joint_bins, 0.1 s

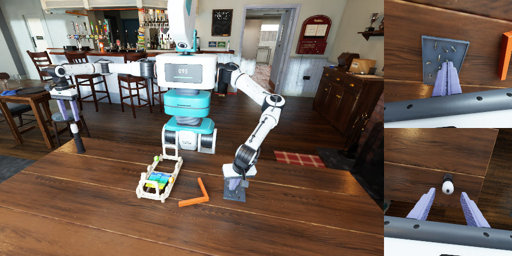R joints 98 101 -93 91 89 -94 -9, 305 -618 227, 0 0 -100, -1 -100 0, 64. L joints 65 45 -88 71 92 -84 -137, 432 302 18, -33 -10 -94, 30 -96 0, 2. Torso joints 405. Base. Camera 1101 245 644, -88 -18 -45, -20 98 1

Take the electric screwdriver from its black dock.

124 128 123 128 129 138 128 127 128 128 128 128 128 128 128 0 128 128 128 128
